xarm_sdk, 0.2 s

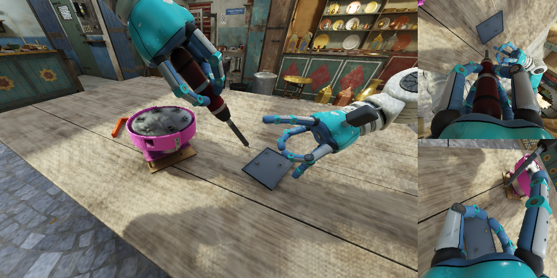R 405 -114 120, -10 82 -56, 99 8 -7, 6, tips 0 -10 111, 87 0 116, 0 10 111, -90 0 114. L 388 41 246, 7 -61 -79, 94 -21 25, 23, tips 0 18 122, 19 0 122, 0 -18 122, -16 0 122. Base. Head 7 37. Camera 163 11 321, 80 10 -60, 13 -99 0
right.set_servo_cartesian([405.2, -114.2, 119.8, -173.3, -55.5, 89.2])
right.set_gripper_position(43)
right.move_thumb(0.0, -10.0, 110.9)
right.move_index(87.3, 0.0, 115.7)
right.move_middle(0.0, 9.9, 110.8)
right.move_ring(-89.8, 0.0, 114.1)
left.set_servo_cartesian([388.2, 41.3, 246.4, 162.5, 33.9, 67.3])
left.set_gripper_position(154)
left.move_thumb(0.0, 18.5, 122.1)
left.move_index(19.5, 0.0, 122.4)
left.move_middle(0.0, -17.8, 122.0)
left.move_ring(-16.2, 0.0, 122.4)
base.move(0.0, 0.0, 0.0)
head.move(7.2, 36.7)

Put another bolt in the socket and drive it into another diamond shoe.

right.set_servo_cartesian([412.5, -124.3, 112.5, -197.5, -47.8, 120.1])
right.set_gripper_position(49)
right.move_thumb(0.0, -10.1, 110.9)
right.move_index(95.4, 0.0, 109.9)
right.move_middle(0.0, 10.3, 110.8)
right.move_ring(-94.6, 0.0, 110.0)
left.set_servo_cartesian([389.9, 54.5, 264.5, 162.8, 33.5, 67.5])
left.set_gripper_position(52)
left.move_thumb(1.0, -5.5, 107.1)
left.move_index(-16.6, -1.0, 96.4)
left.move_middle(7.0, 15.2, 98.0)
left.move_ring(13.8, -1.0, 102.4)
base.move(-0.1, 0.0, 0.0)
head.move(7.1, 36.7)
